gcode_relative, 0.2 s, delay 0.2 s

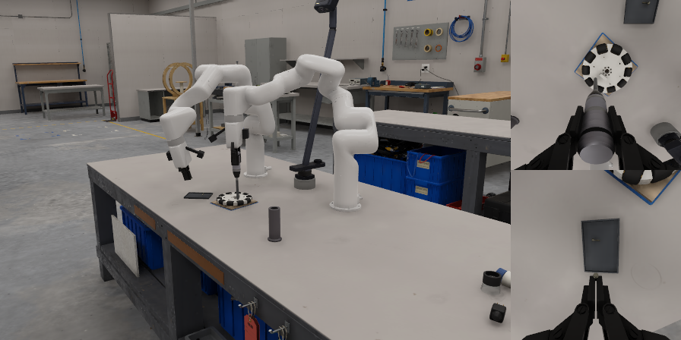R 509 -196 862, -26 0 -97, 68 71 -18, 2. L 398 48 962, -2 0 -100, -67 -74 1, 34. Camera 1299 1582 1344, -53 -82 -24, -84 55 -2

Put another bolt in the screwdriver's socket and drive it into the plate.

T1 G91 G1 X5.8 Y7.0 Z-10.5 A3.9 B6.9 C0.3 S0.0
T2 G91 G1 X8.7 Y-13.0 Z29.6 A-2.7 B-1.0 C0.0 S0.5
